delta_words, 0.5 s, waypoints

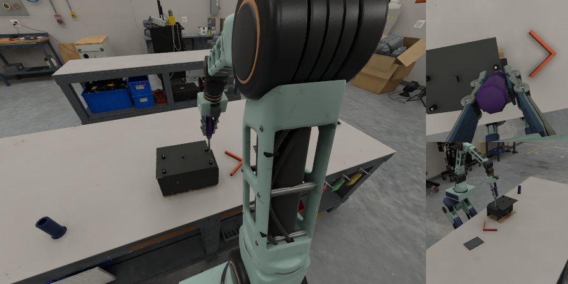R -18 406 562, -10 96 25, 94 1 33, 27. Base. Camera 691, 0 65 76, 100 0 0

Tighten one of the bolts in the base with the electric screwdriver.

R up 17 away 2 tipaway 0 close 27
